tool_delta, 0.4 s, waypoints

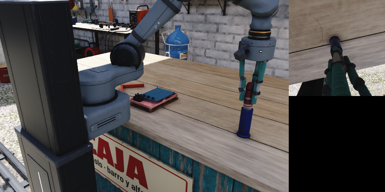R 352 333 773, 0 100 0, 98 0 -22, 31. Base. Camera 1242, -1 38 92, 100 2 0

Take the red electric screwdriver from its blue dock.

R500500497500500500469 B500500500
